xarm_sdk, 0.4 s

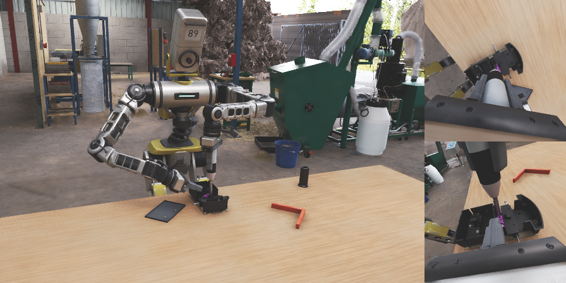R 429 -44 69, 1 89 -45, 100 -1 1, 0. L 440 3 166, 1 0 -100, 76 -65 0, 36. Base. Camera 1658 -474 643, -89 35 -28, 36 93 3
right.set_servo_cartesian([429.2, -44.4, 69.2, 178.9, -63.0, 90.6])
right.set_gripper_position(0)
left.set_servo_cartesian([439.9, 2.9, 166.2, 179.8, -0.4, 49.1])
left.set_gripper_position(281)
base.move(0.0, 0.0, 0.0)

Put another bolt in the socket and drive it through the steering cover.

right.set_servo_cartesian([428.4, -45.3, 60.4, 179.9, -61.9, 89.8])
right.set_gripper_position(2)
left.set_servo_cartesian([440.0, 2.9, 185.2, 180.0, -0.1, 49.0])
left.set_gripper_position(204)
